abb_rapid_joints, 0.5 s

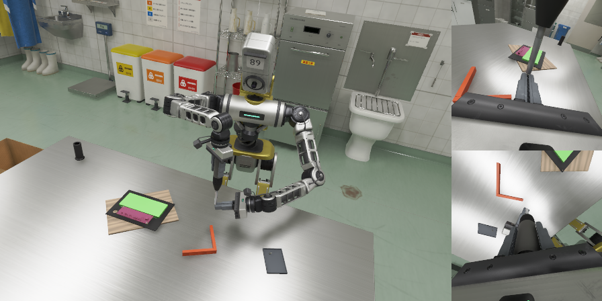R joints 108 21 -91 76 -74 99 -77, 494 -83 289, -1 0 -100, -72 -69 0, 38. L joints 45 23 -58 80 -63 43 -74, 489 -69 108, 9 -97 -23, -100 -9 0, 2. Torso joints 365. Base. Camera 1436 53 986, -84 -10 -53, -17 98 9
T_ROB_R: MoveAbsJ [108.3,20.8,-91.4,76.2,-74.2,98.9,-77.3], vmax, fine, tool0;
T_ROB_R: g_MoveTo 37.7;
T_ROB_L: MoveAbsJ [44.6,23.0,-58.1,79.5,-62.6,42.7,-74.0], vmax, fine, tool0;
T_ROB_L: g_MoveTo 1.8;
Set_torso [365.2];
Set_base [0.0,0.0,0.0];

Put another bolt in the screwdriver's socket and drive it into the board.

T_ROB_R: MoveAbsJ [108.3,20.8,-91.5,76.3,-74.3,98.9,-77.2], vmax, fine, tool0;
T_ROB_R: g_MoveTo 27.7;
T_ROB_L: MoveAbsJ [41.0,20.8,-53.3,77.2,-57.8,44.9,-81.4], vmax, fine, tool0;
T_ROB_L: g_MoveTo 0.9;
Set_base [0.0,-0.1,0.0];
